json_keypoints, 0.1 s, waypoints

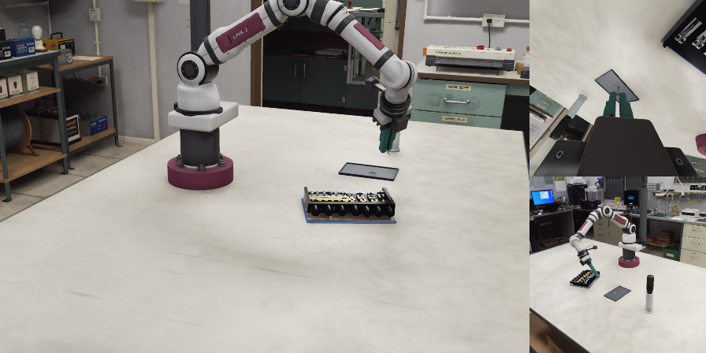R 453 112 110, -15 54 -83, -71 -64 -29, 6. Camera 661 -1350 532, -32 89 -33, 94 34 1
{"arm": {"points": [471.2, 46.3, 208.8, 461.9, 119.9, 113.6, 443.5, 103.2, 106.0]}}

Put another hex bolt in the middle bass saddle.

{"arm": {"points": [476.5, -13.8, 192.4, 467.2, 74.6, 111.2, 449.8, 65.4, 105.7]}}
